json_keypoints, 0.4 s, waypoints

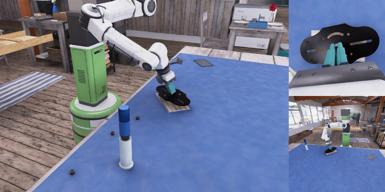R 592 -227 65, 25 33 -91, 79 -61 -1, 8. Base. Camera 899 -1212 557, -37 81 -46, 91 42 0
{"arm": {"points": [562.3, -267.0, 174.6, 581.3, -218.8, 65.5, 603.5, -236.1, 65.3]}, "base": [0.0, 0.0, 0.000]}

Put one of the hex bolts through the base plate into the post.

{"arm": {"points": [563.6, -265.0, 172.5, 585.3, -218.6, 63.5, 601.4, -231.0, 63.3]}, "base": [-0.2, -0.6, 0.001]}
